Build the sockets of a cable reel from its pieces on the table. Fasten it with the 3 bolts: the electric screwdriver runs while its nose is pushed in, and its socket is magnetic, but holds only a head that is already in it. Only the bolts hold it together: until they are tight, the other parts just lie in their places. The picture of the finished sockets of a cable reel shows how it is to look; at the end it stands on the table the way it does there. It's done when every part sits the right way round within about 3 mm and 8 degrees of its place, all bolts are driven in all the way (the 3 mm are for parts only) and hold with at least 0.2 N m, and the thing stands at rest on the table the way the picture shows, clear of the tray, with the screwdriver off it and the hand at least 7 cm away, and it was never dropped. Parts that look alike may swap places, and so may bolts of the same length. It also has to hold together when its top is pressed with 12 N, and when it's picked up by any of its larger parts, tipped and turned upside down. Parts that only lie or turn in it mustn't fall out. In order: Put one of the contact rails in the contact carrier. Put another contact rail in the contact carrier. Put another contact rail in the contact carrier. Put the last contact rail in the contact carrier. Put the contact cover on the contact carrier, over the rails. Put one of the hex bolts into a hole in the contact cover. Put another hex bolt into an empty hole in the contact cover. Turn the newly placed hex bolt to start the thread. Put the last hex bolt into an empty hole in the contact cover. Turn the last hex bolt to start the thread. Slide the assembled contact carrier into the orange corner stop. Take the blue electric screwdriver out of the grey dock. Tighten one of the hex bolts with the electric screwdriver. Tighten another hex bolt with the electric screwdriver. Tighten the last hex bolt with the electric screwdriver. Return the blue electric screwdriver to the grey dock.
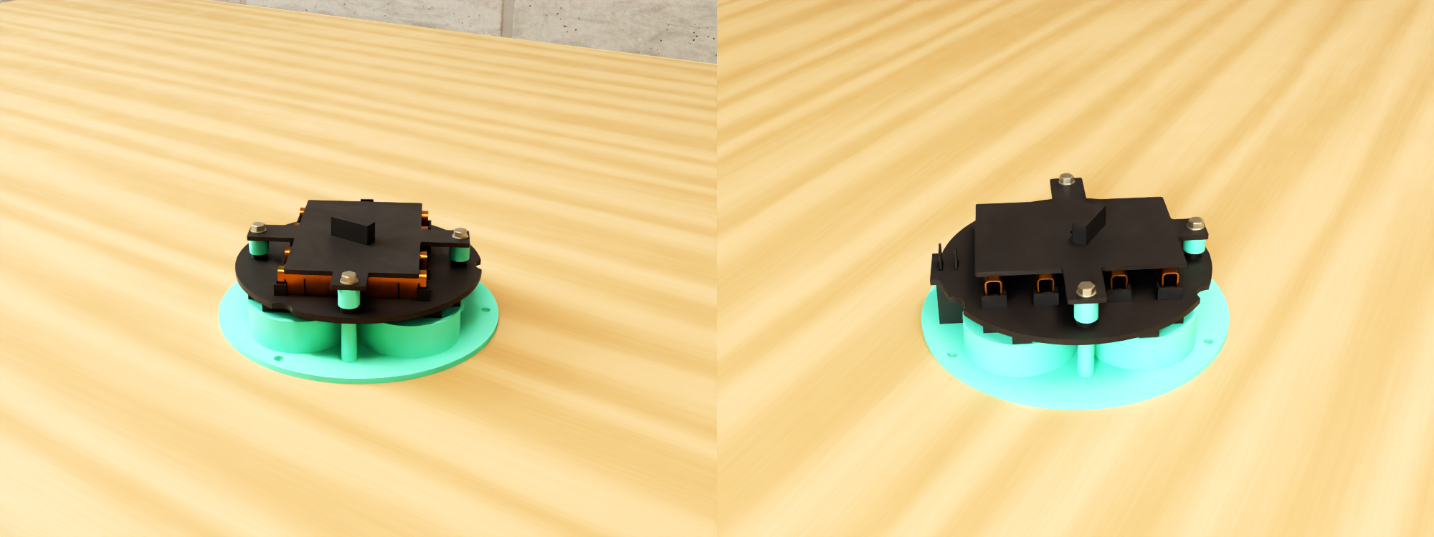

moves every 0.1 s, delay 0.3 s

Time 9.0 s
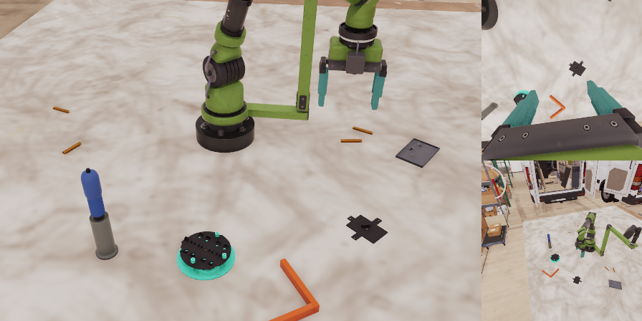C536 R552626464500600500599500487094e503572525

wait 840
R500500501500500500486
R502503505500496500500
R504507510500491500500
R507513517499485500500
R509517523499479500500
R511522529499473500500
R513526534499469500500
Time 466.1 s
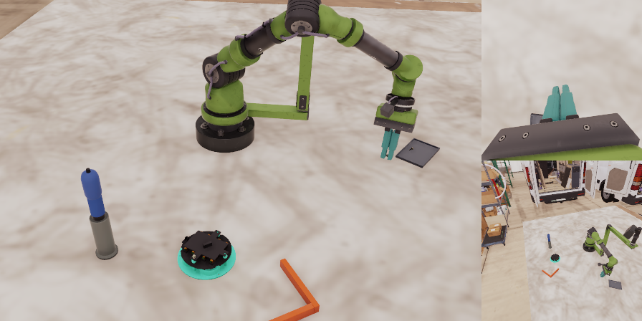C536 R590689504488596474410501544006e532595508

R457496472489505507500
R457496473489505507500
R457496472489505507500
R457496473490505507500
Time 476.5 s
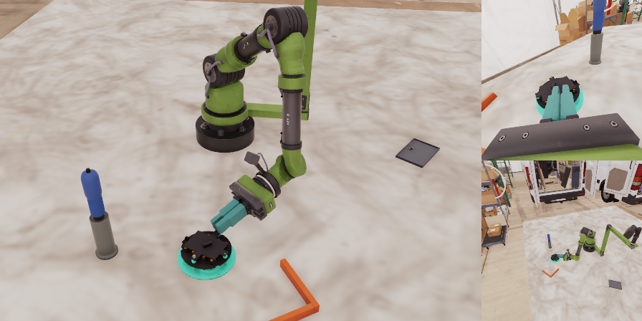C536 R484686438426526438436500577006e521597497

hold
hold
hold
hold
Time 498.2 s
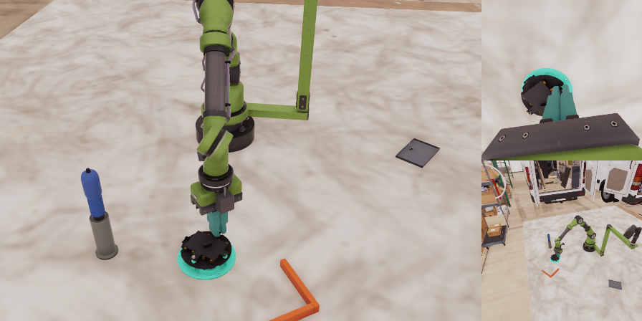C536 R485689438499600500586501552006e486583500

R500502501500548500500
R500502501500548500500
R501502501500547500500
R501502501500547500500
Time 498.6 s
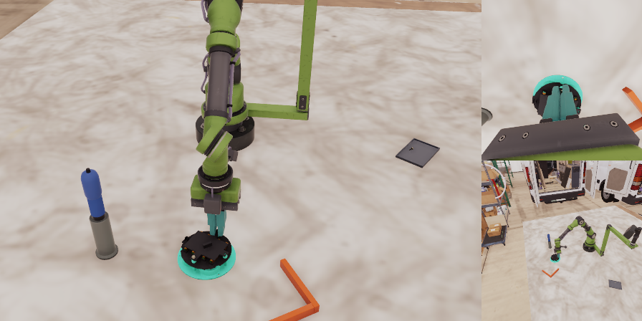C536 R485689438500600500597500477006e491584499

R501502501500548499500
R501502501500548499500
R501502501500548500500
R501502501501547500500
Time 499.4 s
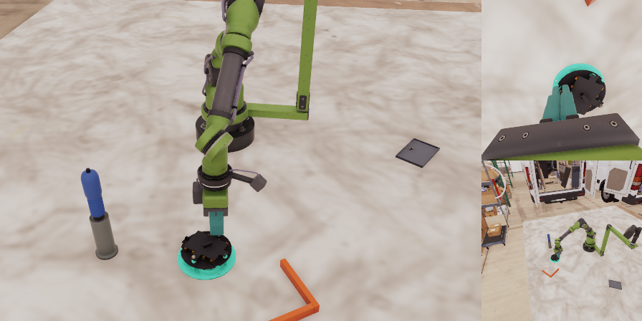C536 R485689439499600500504500400006e501585499

R501502500500547500500
R501502500500547500500
R501502500500548500500
R501502500500548500500
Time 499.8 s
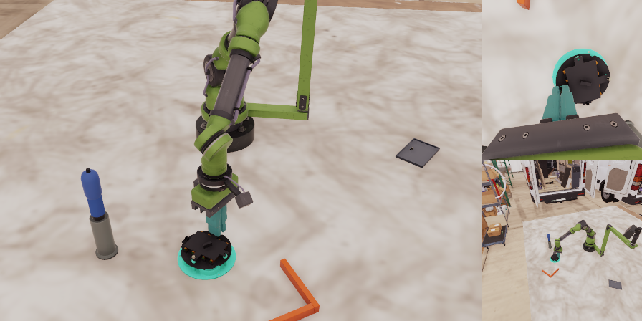C536 R485689439500600500432500426006e507587499

R501502499500546500500
R501501499500537500500
R500501499499526500500
R500501499499514500500
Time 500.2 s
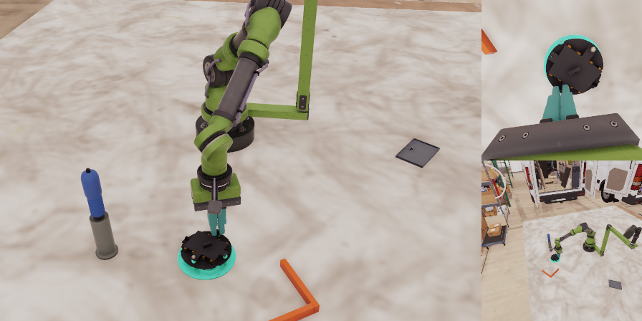C536 R485689439500600500401500486006e514591498

hold
hold
hold
Re496497500
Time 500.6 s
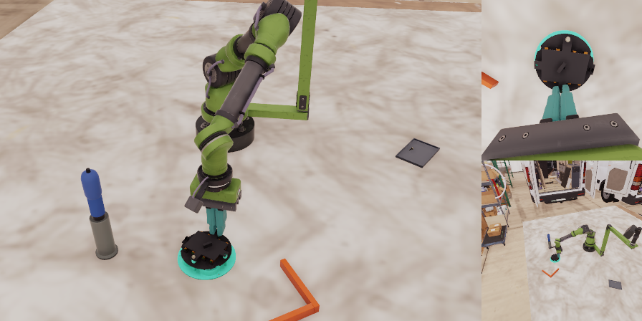C536 R485689439500600500403500526006e518593498

hold
hold
hold
hold
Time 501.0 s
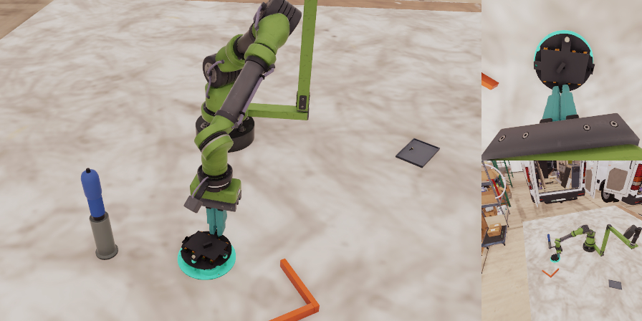C536 R485689439500600500404500527006e517593498

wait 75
R500501500500500501514
R500501500500500501510
hold
hold
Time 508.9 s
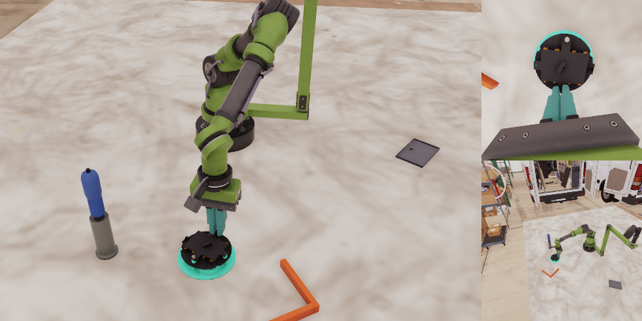C536 R485689439500600500404500527006e517593498

R500499500
R500493500
R503488502500499500514
R512490508500494499500
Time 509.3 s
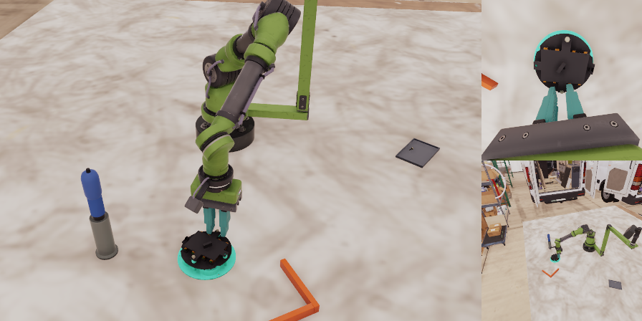C536 R485689439499600500404499527016e517593498

R522494515500489500500
R532498521500485500500
R538501525500482500500e502483526
R541502527500481500500e492480526
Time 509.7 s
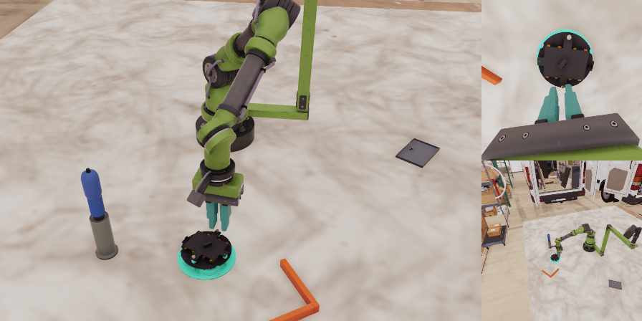C536 R487686440500600500403500523016e517590501

R541502528500480500500e486480523
R541502528501480500500e484483520
R541502528501480500500e485486516
R541501528500480500500e487489514
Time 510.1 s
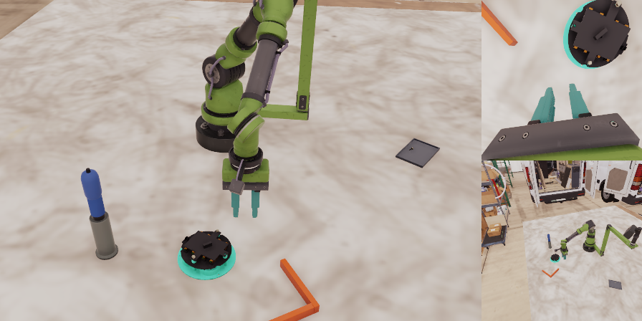C536 R503686450500600499400500498030e518583512

R542501528500480499500e489492511
R542501528500481499500e494495508
R541502528500481500500e498497506
R541502529501480500500e501499504
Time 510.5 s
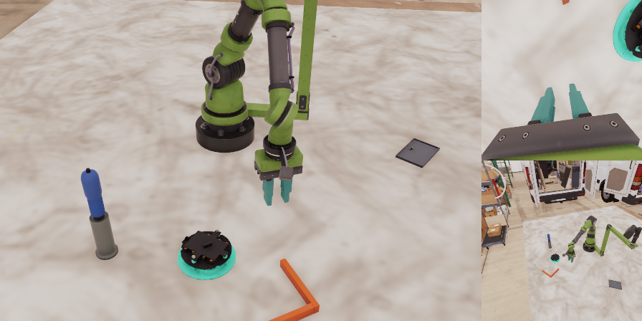C536 R520686462499600499405499469030e512577520

R541502528501480500500e503500502
R542502527500480500500e505502500
R542503528500480499500
R542503528500480499500e509504498
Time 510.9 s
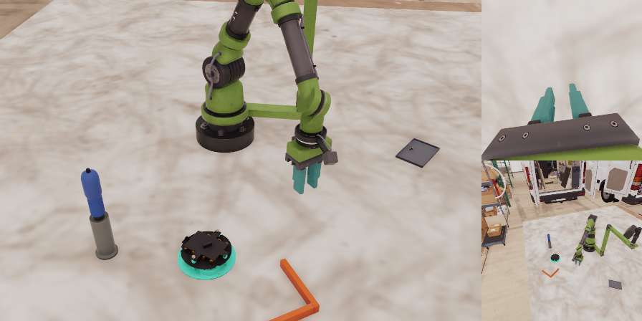C536 R536687473500600499416499446030e511575523

R542502529501480500500e510506495
R541502528501481500500
R541502528500481499500e514509495
R541503528500480499500e515510492
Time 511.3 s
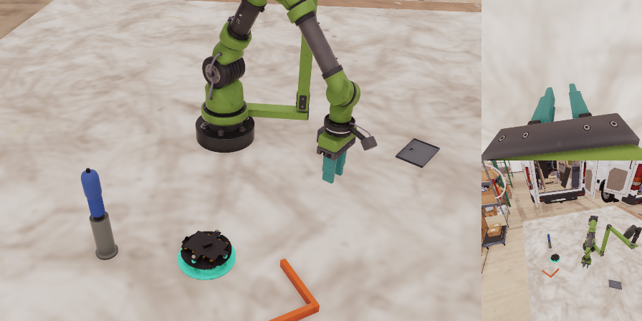C536 R556688486500600499439499421030e514576523

R541503528500480500500e516513490
R541502529500480500500e518515490
R541501528500481500500e519517488
R541502528500480499500e521520489
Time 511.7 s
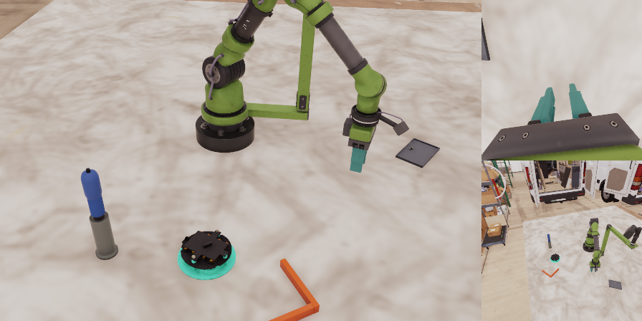C536 R574689498500600500464500407030e520580520

R541502528500480499500e523523489
R541502529501480500500e524527489
R541502529501481500500e526530490
R540502528500481499500e526533493
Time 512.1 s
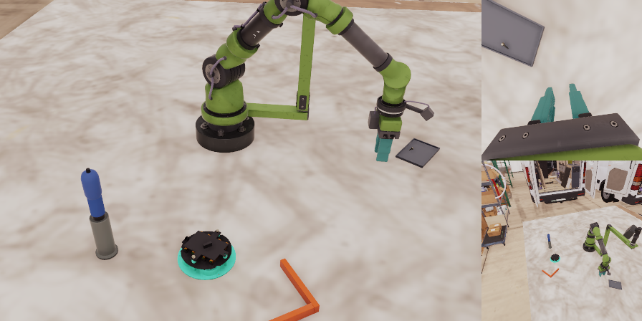C536 R592690510500600499493499400030e528587516

R537502526500482499500e526534496
R532504522500484499500e523532500
R525506517500488499500e519526503
R514509510500493500500
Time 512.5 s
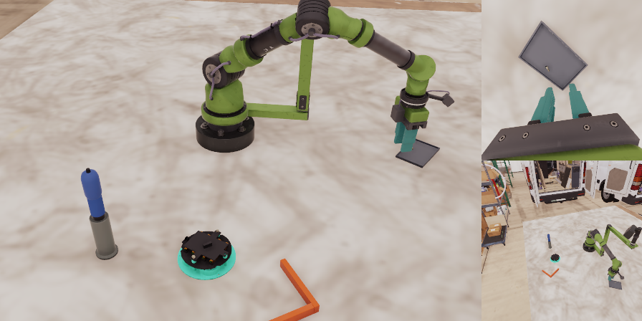C536 R609691522500600500522500402030e539600512

R505510504
R501507500e501506497
R500502500500500499500
hold
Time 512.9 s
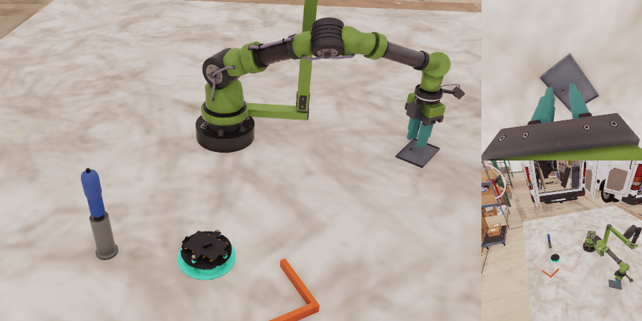C536 R619693529500600500538500408030e548611513

hold
hold
hold
hold
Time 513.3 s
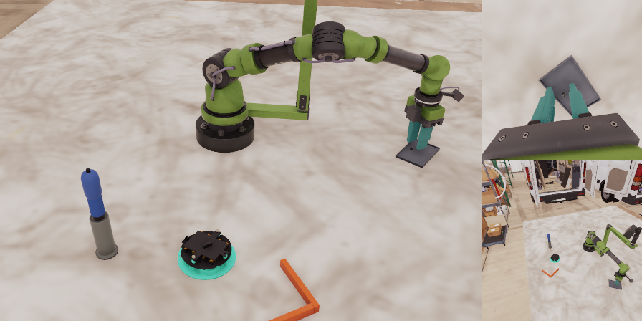C536 R620695530501600500539500408030e548612512

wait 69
R500500500500500500483
R500502500
R500504500
R500505499
R500505499
R500504499
R500504500
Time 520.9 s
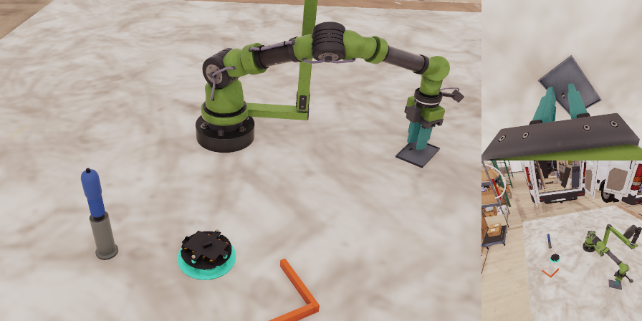C536 R620696530501600500539500408019e548613512

R500503500
R500502500500500500487
hold
hold
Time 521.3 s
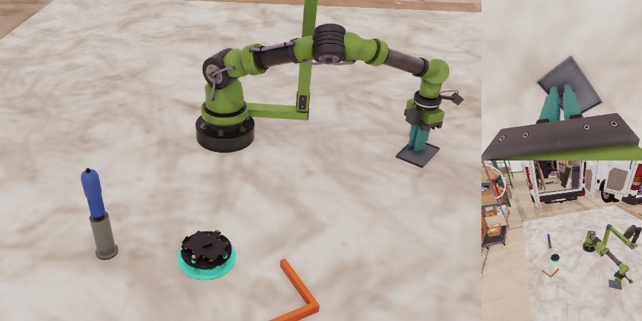C536 R620697529501600500539500408013e548614512

hold
hold
hold
hold
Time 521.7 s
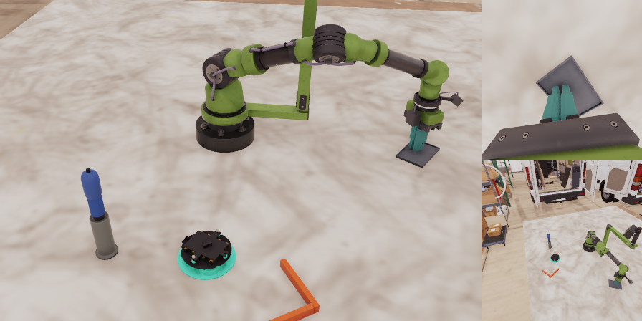C536 R620698529501600500539500408006e548614512

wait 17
R500494500e499501497
R499488499500499500500
R492485493501494498500e487492485
R483485486502487496500
R474489478504479494500
R467494473506474492500
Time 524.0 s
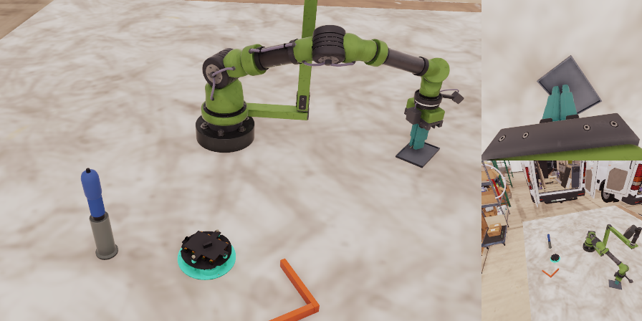C536 R620696529501600500540500408006e548613511

R463497470508472492500
R462496469508471493500
R463496469509470494500
R462497468509470495500
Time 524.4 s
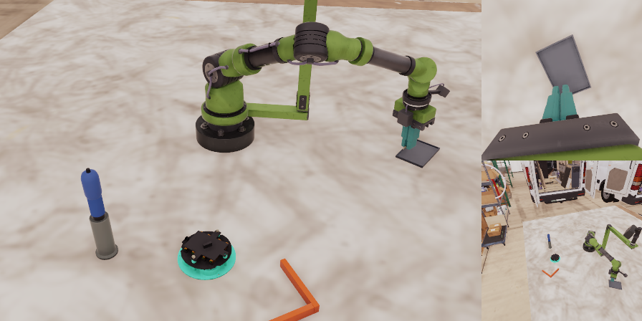C536 R611691522507600505559500420006e533607498

R461497468510469497500
R460496468510469498500
R460497468511469499500e475516485
R461497468511468499500
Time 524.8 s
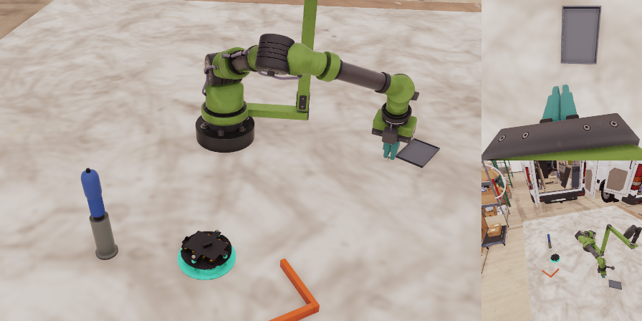C536 R595689509513597521588499452006e513608484

R461496468510468501500
R460496468510468502500
R460496468510468504500
R461497467509468505500e512502502
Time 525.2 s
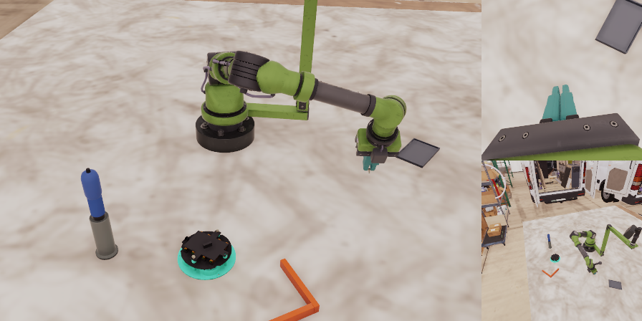C536 R576688494500591541600499501006e501614477

R461497466508468506500
R461497466508468507500
R461495467507468508500
R461495467506468509500
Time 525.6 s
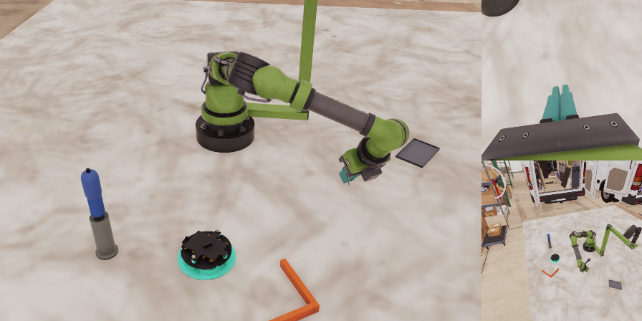C536 R561686482479585549592499540006e503615477

R461495467505468510500
R461495467505468510500
R461495467503468511500e505492506
R460495466502468512500
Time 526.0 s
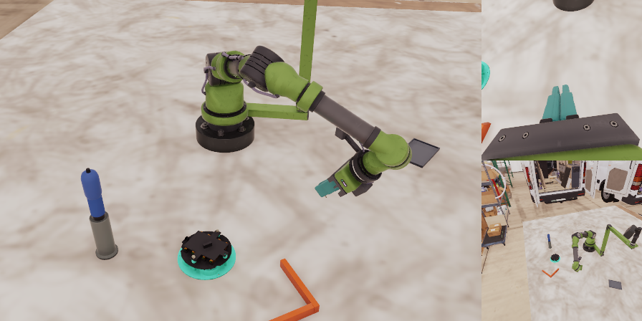C536 R544685468450576542564500577006e510613480

R461495466501468513500
R462495466500468513500
R462496466498468514500
R461496467497469514500e483486503
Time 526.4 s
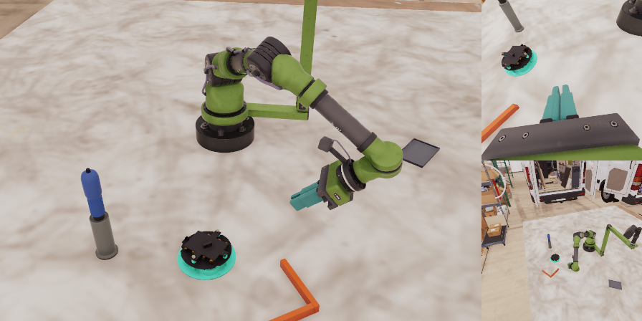C536 R527683454426565518523500597006e512609483

R461496467495469514500
R462495467493469513500
R465496470493472511500
R469497475493475509500e480492501
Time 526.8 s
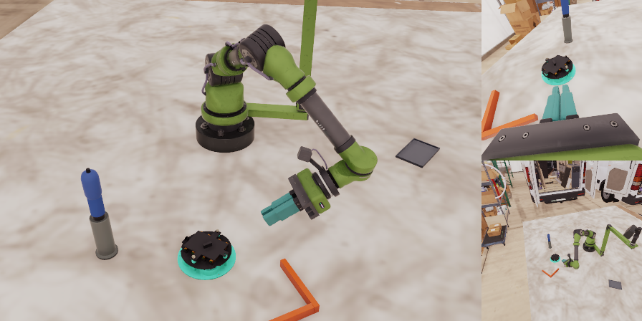C536 R508681438415546475471500596006e508604485

R477501481495481506500
R485506487496487504500
R493507493
R497507498499498501500
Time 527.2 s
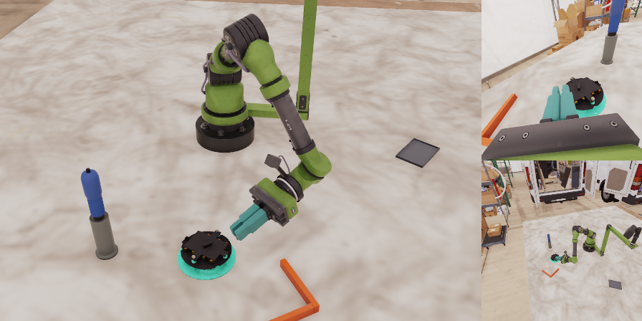C536 R493679425427528437435500576006e499599486

R500506500
R500505501
hold
R500501500
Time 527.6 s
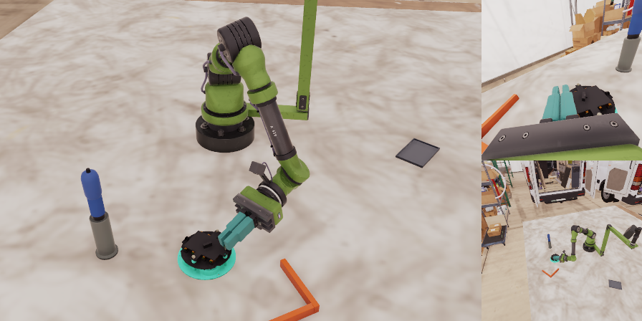C536 R489682422434523428426500568006e497600484

hold
hold
hold
hold
hold
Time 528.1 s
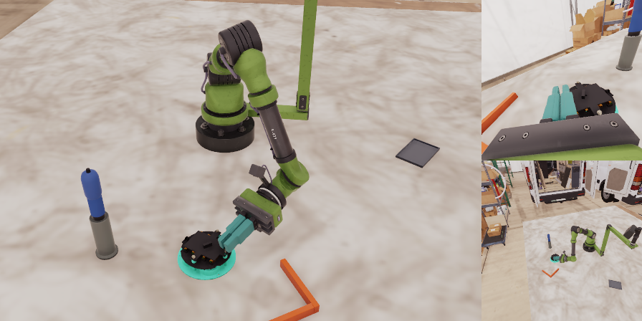C536 R489683422434523428426500567006e498601484

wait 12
R499499500501500500500
hold
R500500500
R500501500
hold
hold
R500501500
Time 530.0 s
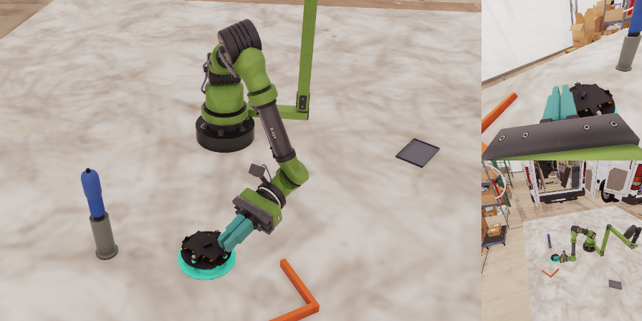C536 R489683422434523428426499567006e497601484

R500500500
hold
R500499500
hold
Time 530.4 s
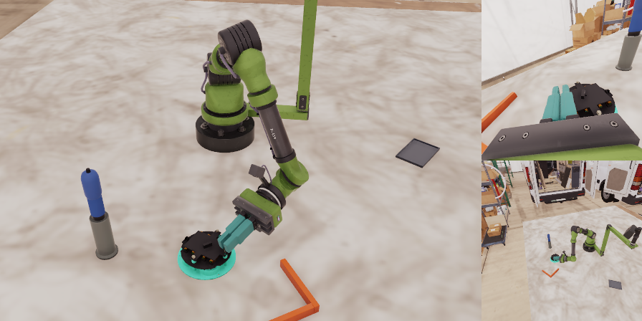C536 R489684422434523428426499567006e497601484

R500499500
hold
hold
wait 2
R500499500
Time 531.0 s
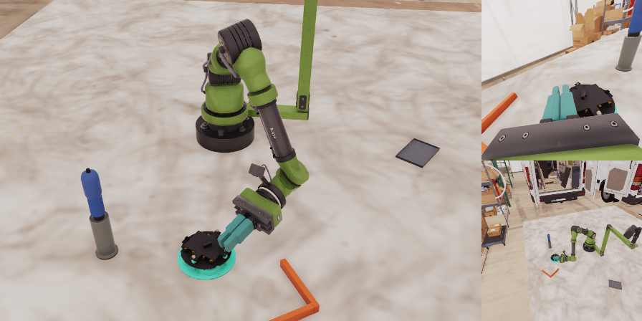C536 R489683422434523428426499567006e497601484

hold
R500500500
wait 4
Re554490523
hold
hold
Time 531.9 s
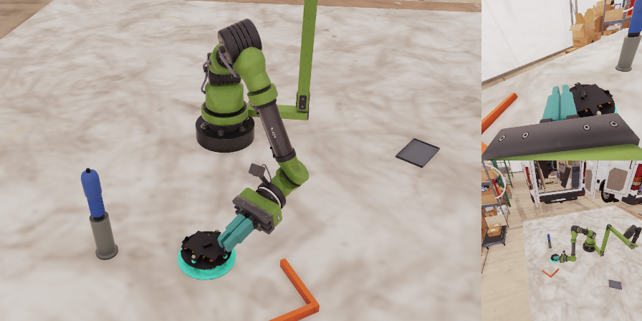C536 R489683422434523428426499567006e497600484

hold
hold
hold
hold
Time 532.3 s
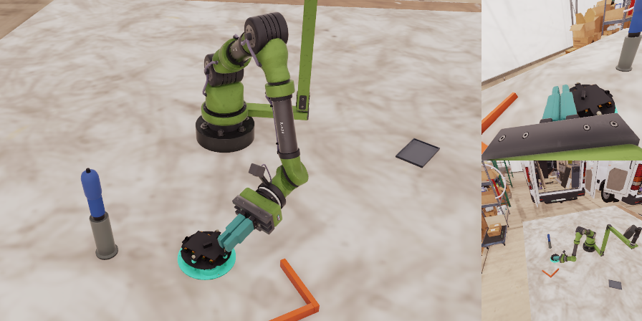C536 R489683422434523428426499567006e511598490

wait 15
R500501500
hold
R500501500
hold
hold
hold
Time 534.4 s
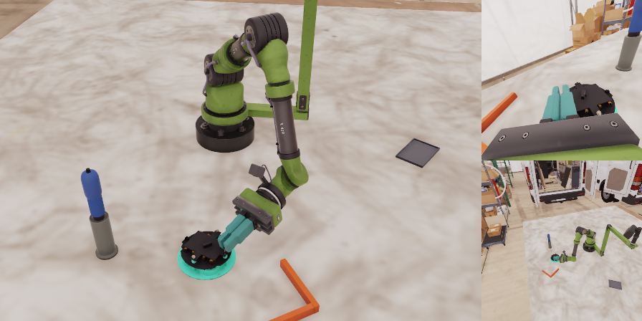C536 R489683422434523428426499567006e511598490

R500501500
R500500500
hold
hold
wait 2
